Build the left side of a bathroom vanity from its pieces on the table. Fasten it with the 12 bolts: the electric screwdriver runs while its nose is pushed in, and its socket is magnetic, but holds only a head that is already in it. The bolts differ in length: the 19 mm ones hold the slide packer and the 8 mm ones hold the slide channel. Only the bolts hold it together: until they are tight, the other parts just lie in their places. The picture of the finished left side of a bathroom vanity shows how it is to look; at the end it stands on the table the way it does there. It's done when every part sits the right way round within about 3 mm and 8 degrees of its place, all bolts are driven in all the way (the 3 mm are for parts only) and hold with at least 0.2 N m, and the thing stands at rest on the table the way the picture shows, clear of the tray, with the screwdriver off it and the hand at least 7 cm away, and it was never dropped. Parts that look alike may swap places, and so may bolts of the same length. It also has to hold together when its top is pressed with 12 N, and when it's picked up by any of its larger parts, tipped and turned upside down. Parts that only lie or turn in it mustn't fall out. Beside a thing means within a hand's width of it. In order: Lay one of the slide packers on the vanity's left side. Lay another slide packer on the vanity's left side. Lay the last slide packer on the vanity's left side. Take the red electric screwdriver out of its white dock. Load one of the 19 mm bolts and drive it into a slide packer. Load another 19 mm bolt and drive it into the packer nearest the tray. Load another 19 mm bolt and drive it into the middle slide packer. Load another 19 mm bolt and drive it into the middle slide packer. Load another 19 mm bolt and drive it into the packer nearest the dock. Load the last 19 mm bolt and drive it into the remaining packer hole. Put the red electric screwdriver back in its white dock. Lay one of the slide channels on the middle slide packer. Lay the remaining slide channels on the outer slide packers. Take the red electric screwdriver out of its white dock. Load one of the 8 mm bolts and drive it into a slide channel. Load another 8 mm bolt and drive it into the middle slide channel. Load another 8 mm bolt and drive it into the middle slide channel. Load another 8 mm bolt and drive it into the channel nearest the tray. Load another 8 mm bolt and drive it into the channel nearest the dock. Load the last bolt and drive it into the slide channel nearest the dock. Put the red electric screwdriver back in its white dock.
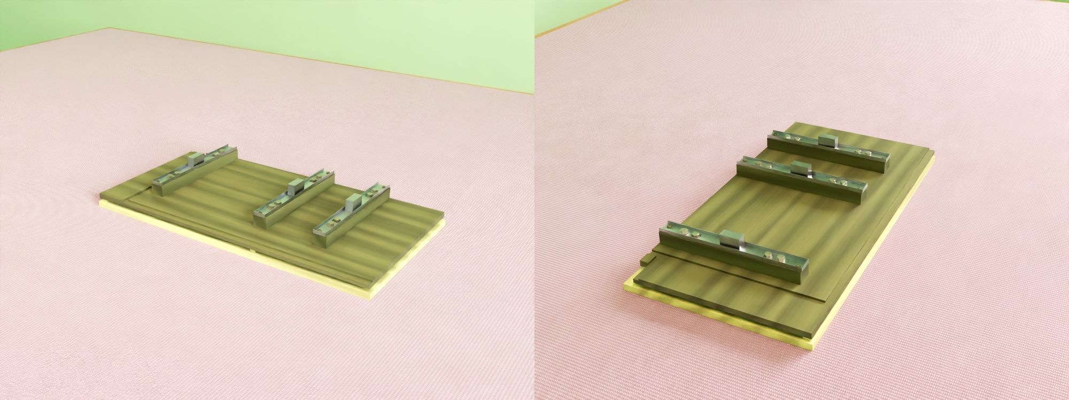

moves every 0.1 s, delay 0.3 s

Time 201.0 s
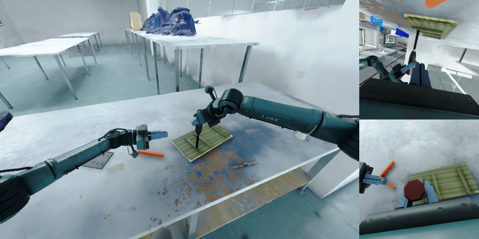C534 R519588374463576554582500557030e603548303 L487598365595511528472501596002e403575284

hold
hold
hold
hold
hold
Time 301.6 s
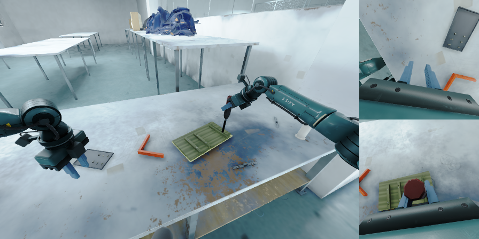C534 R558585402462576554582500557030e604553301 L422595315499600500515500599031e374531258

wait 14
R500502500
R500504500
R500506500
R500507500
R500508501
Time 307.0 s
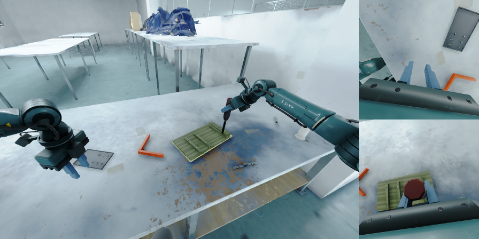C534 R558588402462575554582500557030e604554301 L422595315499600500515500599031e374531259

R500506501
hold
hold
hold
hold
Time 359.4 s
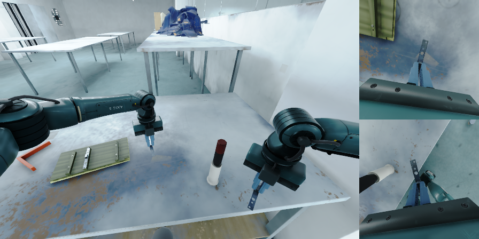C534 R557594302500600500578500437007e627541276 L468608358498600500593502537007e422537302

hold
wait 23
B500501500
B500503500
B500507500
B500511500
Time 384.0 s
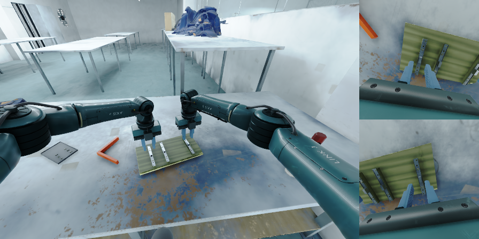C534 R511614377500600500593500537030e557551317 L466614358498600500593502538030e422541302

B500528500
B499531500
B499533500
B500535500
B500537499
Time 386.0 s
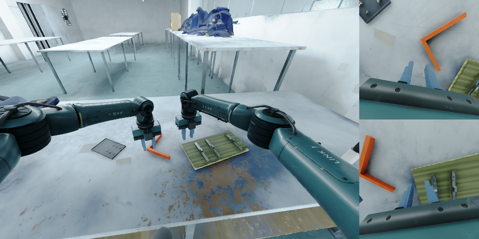C534 R511614377500600501593500537030e557551317 L466614358498600500593502538030e422541302

B500500463
B500500447
B500500439
B500500439
B500500447
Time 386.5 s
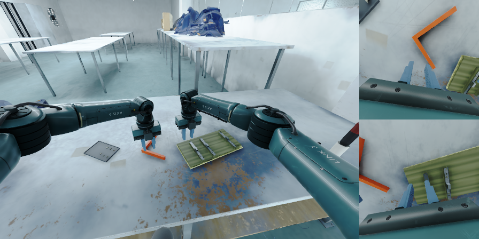C534 R511614377500600500593500537030e554551318 L466614358498600500593502538030e420541300

B500500461
B500500481
hold
hold
hold
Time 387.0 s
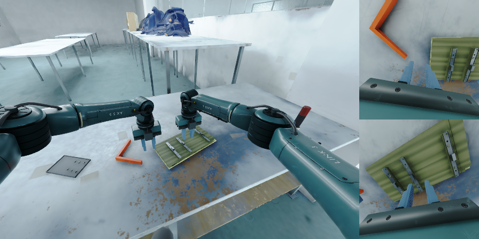C534 R511614377500600501593500537030e555551317 L466614358498600500593502538030e421541301

hold
hold
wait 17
R504499500501501500522
R511497501502503499500
R524493502504507499500
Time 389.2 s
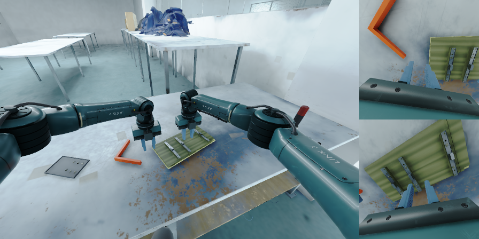C534 R511614377500600500593500537030e556551317 L466614358498600500593502538030e422541302

R536489504506510499500
R546487504507513498500
R552486504507514498500
R554486504508515498500
R554486504508515498500
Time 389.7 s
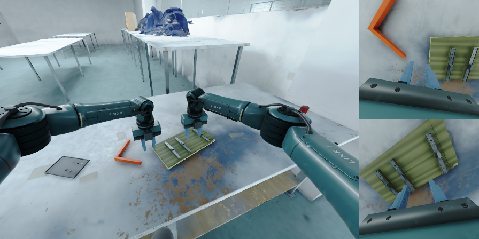C534 R520611378501600506596497528052e567549317 L466614358498600500593502538030e422541302

R553486504508515497500
R553486504508515497500
R554486504509515497500
R554486503509515498500
R554485503508515498500
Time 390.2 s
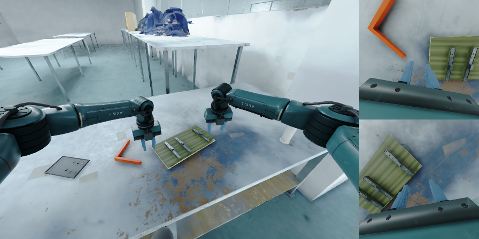C534 R547604380508598519600491501052e590545311 L466614358498600500593502538030e422541302

R553484504508515498500
R552484504508515497500
R553485502508515497500
R554485502508515497500
R554483503509515497500
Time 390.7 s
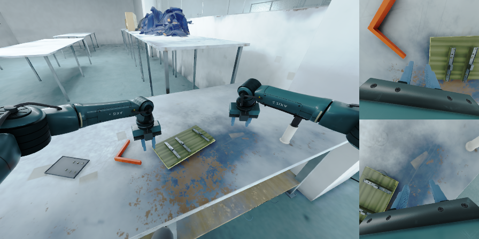C534 R576596382519593531596490473052e605542302 L466614358498600500593502538030e422541302

R554483504509515498500e513493486
R555484504509515498500
R555485503509515497500
R554484501509515497500
R551484501508515498500
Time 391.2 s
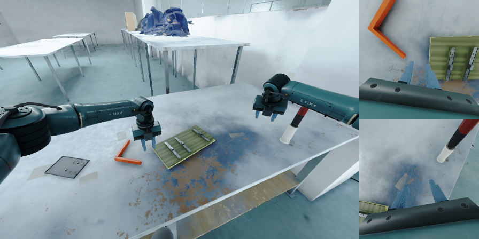C534 R604588383532587538584492446052e614540293 L466614358498600500593502538030e422541302

R548485500507514498500
R542490502507512498500
R535496504505509498500
R525503505503505498500
R515506506502502499500
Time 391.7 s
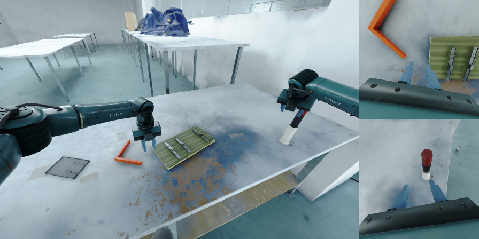C534 R631580384546580539566499425052e618539289 L466615358498600500593502538030e422541302

R507506504
hold
R500501500
hold
hold
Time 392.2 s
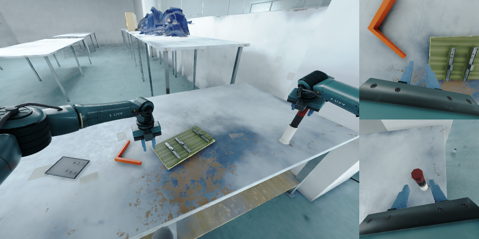C534 R643581386551577540559502420052e617540290 L466615358498600500593502538030e422541302

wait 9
R503504502
R506509504
R509514506
R511515506
R512516507500500499500
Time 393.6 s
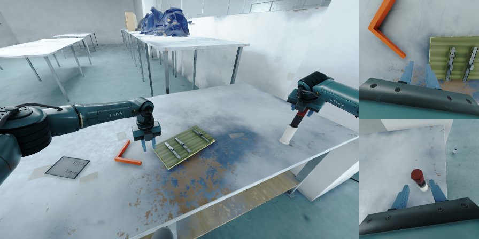C534 R644582387551577540559502420052e617541290 L466615358498600500593502538030e422541302

R511515508
R510515509
R510515508
R509512506
R506509505
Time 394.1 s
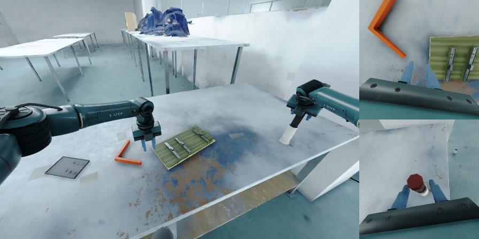C534 R649590391551576539559501420052e614544294 L466615358498600500593502538030e422541302

R503505503
hold
hold
R500500500500500500460
R500500500500500500460
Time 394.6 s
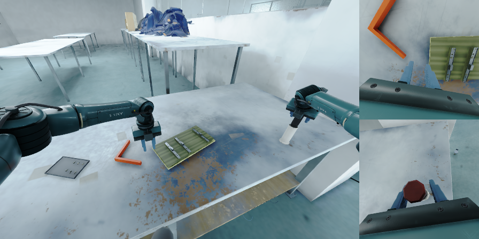C534 R653595393551576539559501420052e609546299 L466615358498600500593502538030e422541302

R500500500500500500460
R500500500500500500460
hold
hold
hold
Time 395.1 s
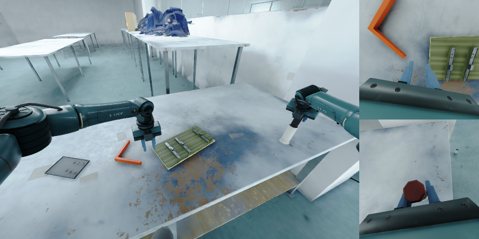C534 R653595393551576540560502420030e609546299 L466615358498600500593502538030e422541302

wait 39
L500500500500500500480
R500495500 L495500499500501500500
R500486499 L488501498500502500500
R500471500 L475502496500504500500
R499458501 L463503493500505500500
R499453501 L454503493500507500500
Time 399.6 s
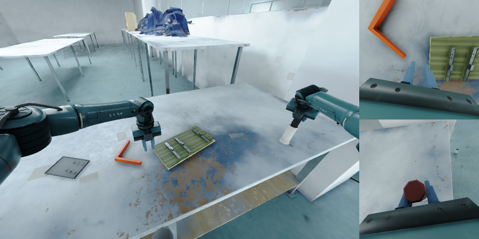C534 R652595393551576539559502420030e609546298 L465615358498600500593502537017e421541301

R499452501 L450504493500508499500
R498454500 L447505493500508499500
R495455500500499500500 L446506493500508500500
R482463498500495500500 L447505493500508500500
R465475494500490500500 L450504493500507500500
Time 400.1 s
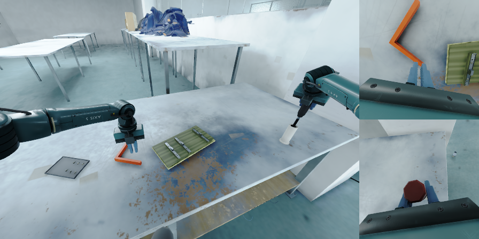C534 R653576393551576539560501420030e609538299 L446616355498600500596502527009e407541295

R453486491500486500500e524497475 L451504492500507500500
R446492490500484500500 L450505492500508500500
R442496490500483500500 L448505492500508500500
R441498490500483500500 L448505492500508500500
R441498490499483501500 L449504493500508500500
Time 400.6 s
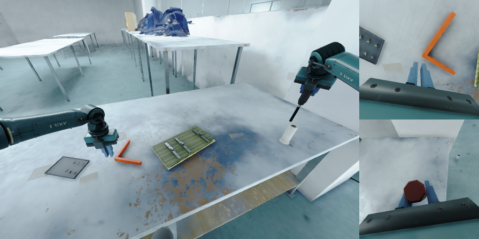C534 R640560391546576545569501428030e614533293 L419619351499600501599501514009e392542285

R441498490499482501500 L448505493500508500500
R441498490500482500500e502497497 L450505493500507500500
R441497489500483500500 L452505493500507500500
R440496489500483501500 L461508494500506500500
R439498489499483501500 L472513496500504500500
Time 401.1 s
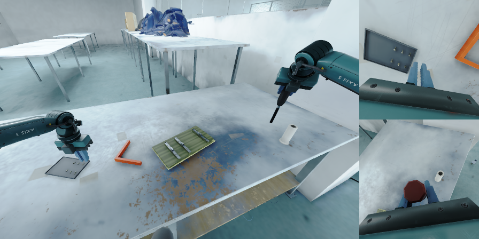C534 R610558386530576557588501452030e619534287 L393622347500600501600500499009e384544276

R440499489499483500500 L484515498500502500500
R440497489500483500500 L493513499
R440496488500482500500e490494510 L498509500
R439495488500482500500 Le501500502
R440495488500483500500
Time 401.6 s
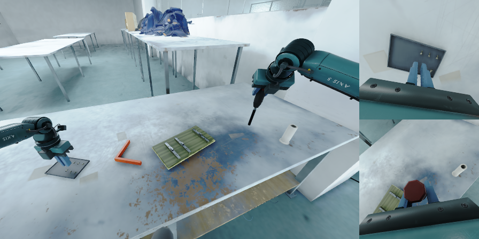C534 R580556381512576563598501480030e618532289 L375627344500600501600500491009e382548273

R440495488500483500500
R442497487500483500500
R443497487500483500500
R443496488500483501500
R442494489500483501500e475493517
